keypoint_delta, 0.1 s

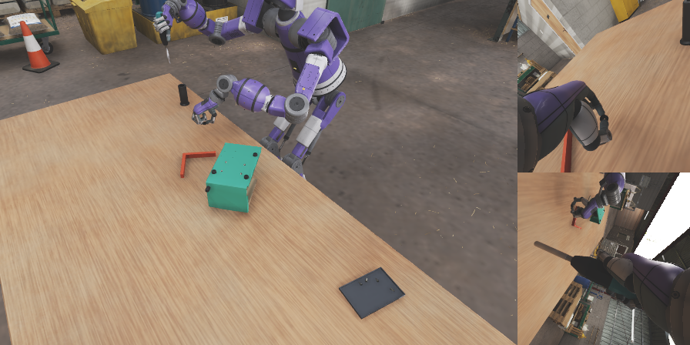R -471 490 1527, -79 34 -51, 55 0 -84, 0, tips 64 96 79, 21 35 81, 5 31 73, -11 24 54. L -236 789 1241, -2 100 -1, 99 3 12, 4, tips 18 -33 106, 18 -59 108, 7 -45 62, -11 -43 55. Base. Camera 845, 0 65 76, 100 0 0

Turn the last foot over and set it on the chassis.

R500499500501500500501501500t500499501i501500494m500500493r500503497 L514487463496500500505500501t501495497i501508496m500500500r500500500 B500500500
